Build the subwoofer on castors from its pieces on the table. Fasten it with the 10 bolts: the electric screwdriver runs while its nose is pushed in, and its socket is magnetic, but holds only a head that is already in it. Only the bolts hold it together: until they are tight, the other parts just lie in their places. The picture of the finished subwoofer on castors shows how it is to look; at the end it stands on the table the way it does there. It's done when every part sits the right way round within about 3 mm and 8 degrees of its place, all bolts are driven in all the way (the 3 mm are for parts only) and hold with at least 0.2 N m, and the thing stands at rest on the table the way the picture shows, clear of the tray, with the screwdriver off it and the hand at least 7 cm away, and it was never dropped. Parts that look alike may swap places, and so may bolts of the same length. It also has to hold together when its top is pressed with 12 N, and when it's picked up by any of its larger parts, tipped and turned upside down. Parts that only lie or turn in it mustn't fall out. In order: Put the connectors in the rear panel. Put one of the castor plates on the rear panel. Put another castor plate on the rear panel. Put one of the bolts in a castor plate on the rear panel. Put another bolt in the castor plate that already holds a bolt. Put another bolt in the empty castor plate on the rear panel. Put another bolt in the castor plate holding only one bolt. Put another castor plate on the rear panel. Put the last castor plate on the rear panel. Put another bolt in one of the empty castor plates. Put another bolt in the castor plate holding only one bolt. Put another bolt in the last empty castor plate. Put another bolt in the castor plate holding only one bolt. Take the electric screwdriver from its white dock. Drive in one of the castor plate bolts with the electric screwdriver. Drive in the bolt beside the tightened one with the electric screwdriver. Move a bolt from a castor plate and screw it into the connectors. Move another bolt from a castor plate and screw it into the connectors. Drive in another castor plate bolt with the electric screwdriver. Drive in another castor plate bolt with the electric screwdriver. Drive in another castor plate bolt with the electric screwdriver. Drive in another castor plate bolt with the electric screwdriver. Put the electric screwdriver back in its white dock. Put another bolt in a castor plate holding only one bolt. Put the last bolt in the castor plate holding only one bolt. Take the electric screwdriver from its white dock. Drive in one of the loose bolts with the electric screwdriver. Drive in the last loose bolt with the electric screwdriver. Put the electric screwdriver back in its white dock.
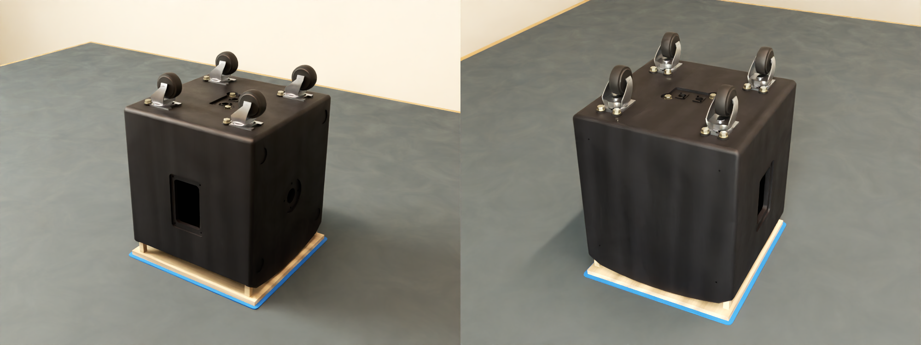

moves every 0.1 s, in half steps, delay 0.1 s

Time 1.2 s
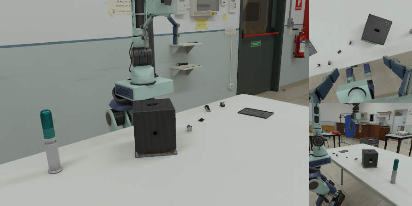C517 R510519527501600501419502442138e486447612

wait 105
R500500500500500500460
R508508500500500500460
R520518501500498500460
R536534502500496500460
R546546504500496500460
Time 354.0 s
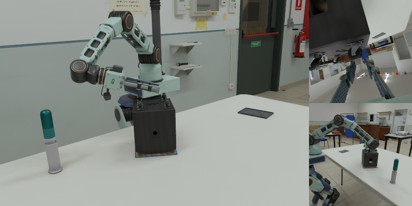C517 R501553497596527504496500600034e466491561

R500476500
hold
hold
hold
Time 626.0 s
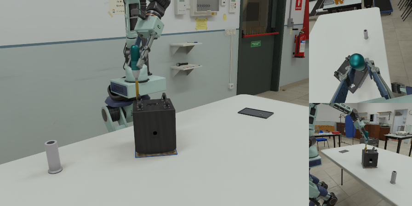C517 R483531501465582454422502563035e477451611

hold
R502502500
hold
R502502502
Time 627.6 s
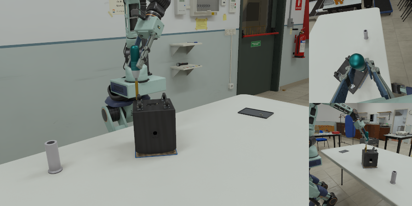C517 R483531501464581454422501563035e477451611

R500500504
R500498506
R502498504
R504500500
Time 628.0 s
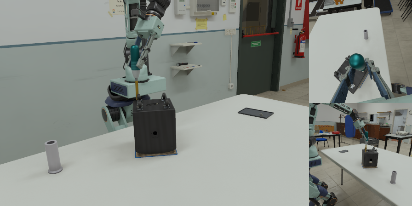C517 R483531501465582454422502563035e477451612

R504500496
R502500496
R498500496
hold
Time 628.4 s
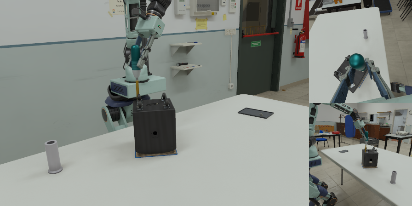C517 R484531501464582455422501563035e477451610

R496500498
R496500500
R494500500
hold
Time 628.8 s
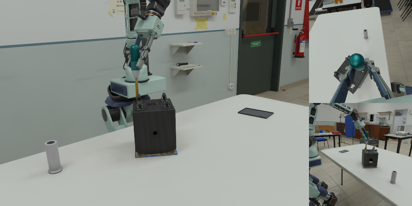C517 R483531501465582455422501563035e477451611

R496498504
R500498506
R502498504
R504498502
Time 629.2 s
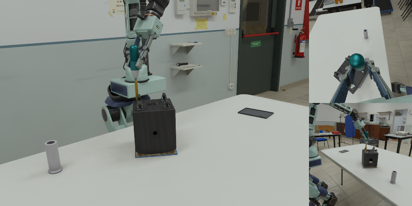C517 R483531501465582454422502563035e476451612

R504500498
R504500498
hold
R500498500
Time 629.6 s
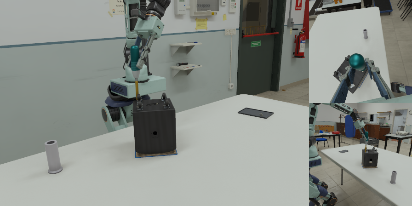C517 R483531501465582455422501563035e477451611

R498498502
hold
hold
R500500500
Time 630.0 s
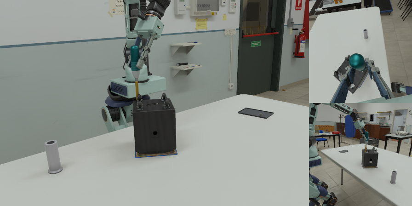C517 R483531501465582455422501563035e477451611

hold
hold
R500500502
hold
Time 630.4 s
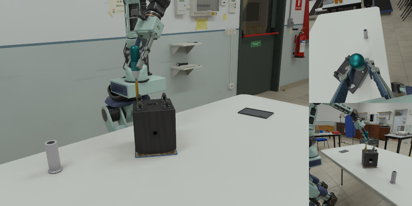C517 R483531501465582455422501563035e477451611

hold
R500500500
hold
hold
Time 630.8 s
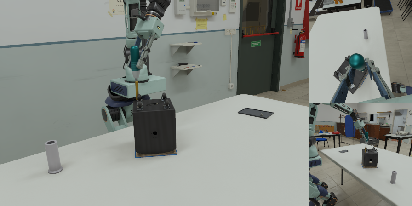C517 R483531501465582455422501563035e477451611

hold
hold
hold
R500498500
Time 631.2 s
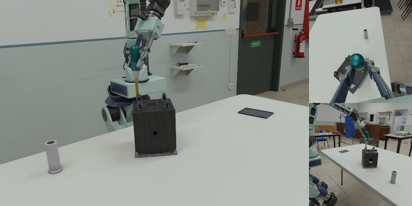C517 R483531501465582455422501563035e477451611

R500496500
R500494500
R500492500
hold
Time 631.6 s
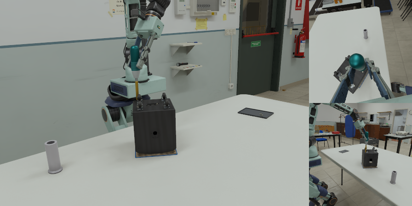C517 R483531501465582455422501563035e477451611

R500496502
R500496502
R500494502
hold
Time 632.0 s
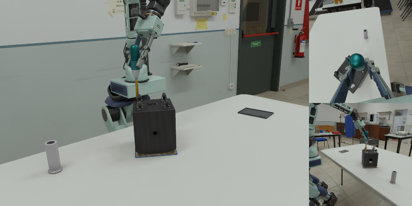C517 R483530501465582455422501563035e477451611

R500496500
R500496500
R500496500
hold
